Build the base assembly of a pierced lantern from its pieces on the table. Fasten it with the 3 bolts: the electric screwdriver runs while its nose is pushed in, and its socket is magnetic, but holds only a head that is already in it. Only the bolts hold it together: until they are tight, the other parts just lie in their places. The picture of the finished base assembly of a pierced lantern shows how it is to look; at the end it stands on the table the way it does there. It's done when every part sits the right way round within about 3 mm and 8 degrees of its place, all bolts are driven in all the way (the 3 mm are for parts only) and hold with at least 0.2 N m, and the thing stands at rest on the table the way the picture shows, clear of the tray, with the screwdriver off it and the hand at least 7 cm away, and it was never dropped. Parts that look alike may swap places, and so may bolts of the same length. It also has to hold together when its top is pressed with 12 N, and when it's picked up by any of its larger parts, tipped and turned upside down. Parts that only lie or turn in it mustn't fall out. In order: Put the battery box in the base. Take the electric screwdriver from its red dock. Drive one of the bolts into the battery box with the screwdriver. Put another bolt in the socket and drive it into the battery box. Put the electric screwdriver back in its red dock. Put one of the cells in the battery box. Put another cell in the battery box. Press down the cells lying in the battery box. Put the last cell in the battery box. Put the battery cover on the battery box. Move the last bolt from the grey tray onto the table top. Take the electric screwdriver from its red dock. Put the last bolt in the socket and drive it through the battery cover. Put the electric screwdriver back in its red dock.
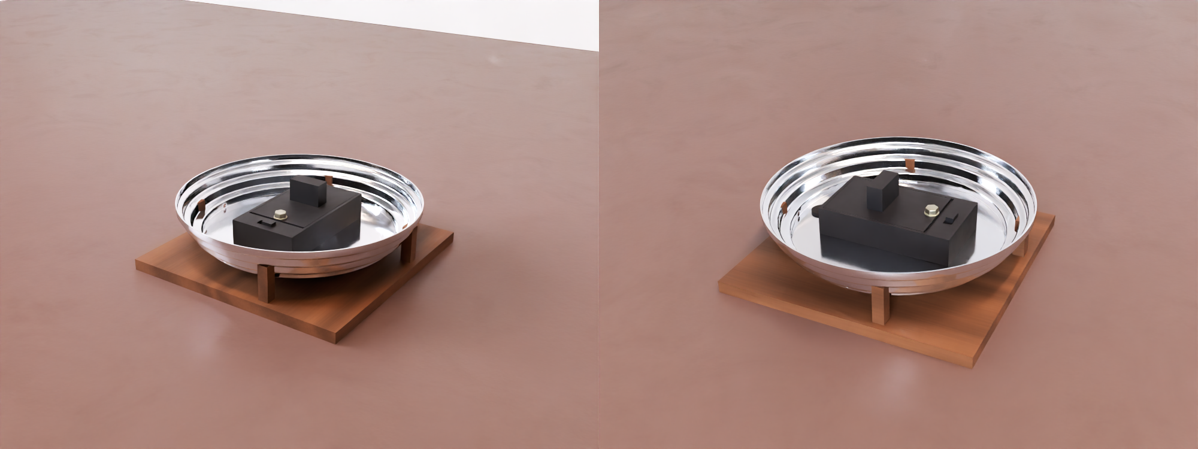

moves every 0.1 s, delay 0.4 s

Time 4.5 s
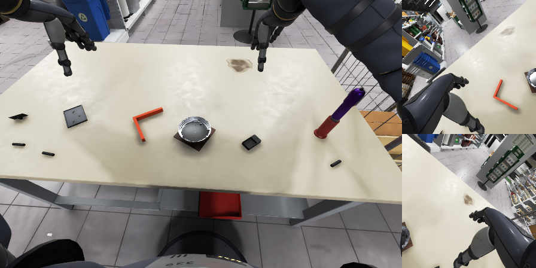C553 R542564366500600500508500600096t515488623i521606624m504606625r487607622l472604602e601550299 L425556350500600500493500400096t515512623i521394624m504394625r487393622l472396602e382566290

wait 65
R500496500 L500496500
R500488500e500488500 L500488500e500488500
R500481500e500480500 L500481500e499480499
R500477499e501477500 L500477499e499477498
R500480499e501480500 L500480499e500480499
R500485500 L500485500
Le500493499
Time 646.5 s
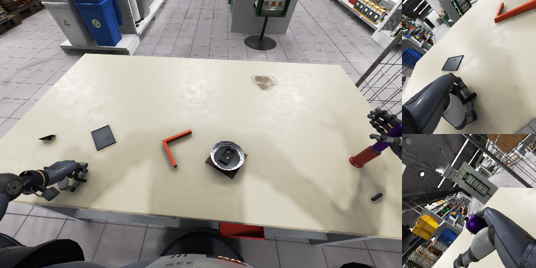C553 R640603334418491556556493582096t515488623i521606624m504606625r488607622l472604602e612612229 L390652309501600500476500403006t518468606i518438607m507457573r490460565l478461558e381595207

Lt500498500i500502500m500500497r500500497l500500498
Li500502500m500500497r500499498l500500498
Lt500498500i500502500r500499498l500499498
Li500502500m500499498
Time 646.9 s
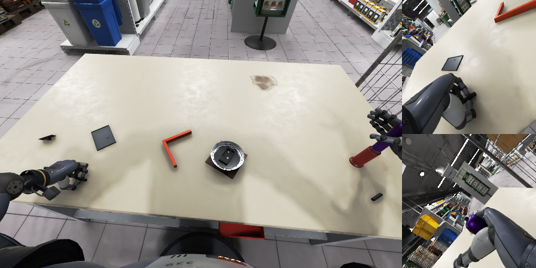C553 R640603334418491556557493582096t515488623i521606624m504606625r488607622l472604602e612612229 L390652309501600500476500403002t518466605i518440606m507457569r490460561l479460555e380595208

Lt500498500r499499499l500499499
Lt500498499i500502500
Lr500499499
Lt500499500i500501500m500500501r500499500l500500501
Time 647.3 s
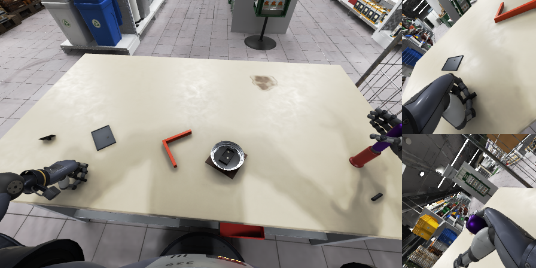C553 R640603334418491556556493582096t515488623i521606624m504606625r488607622l472604602e612612229 L390652309501600500476500403000t518464605i518442607m507456566r490459559l479459553e380595208

Lt500500501m500500502r500500502l500501502
Lm500501503r500501503l500501503
Li500500501m500501504r500501503l501501503
Lt500501500r500501503
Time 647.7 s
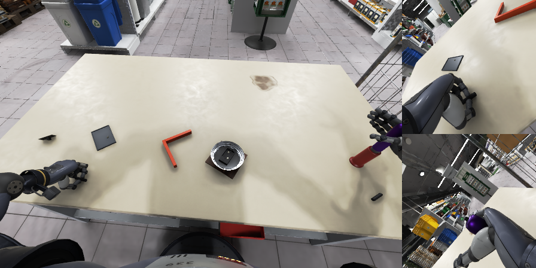C553 R640603334418491556556493582096t515488623i521606624m504606625r488607622l472604602e612612229 L390652309501600500476500403000t518464605i518442607m507456565r490458558l478459552e380595208

Lm500500503l501501502
Lr500500502
Lm499500502r500500502l500500502
hold
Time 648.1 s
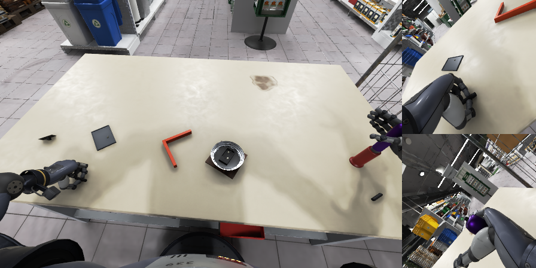C553 R640603334418491556556493582096t515488623i521606624m504606625r488607622l472604602e612612229 L390652309501600500476500403000t518465606i519442607m507457569r490459561l479460556e380595208

Lm500500502
hold
hold
Lr500500501
hold
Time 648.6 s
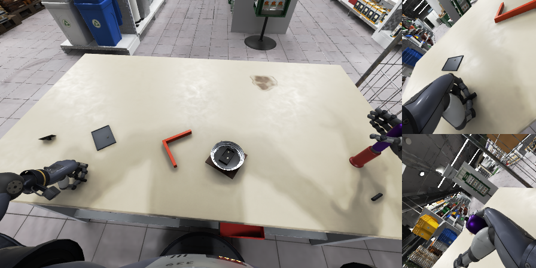C553 R640603334418491556556493582096t515488623i521606624m504606625r488607622l472604602e612612229 L390652309501600500476500403001t518465606i519442607m507457573r490460565l479460558e380595208

hold
hold
Li500499500
hold
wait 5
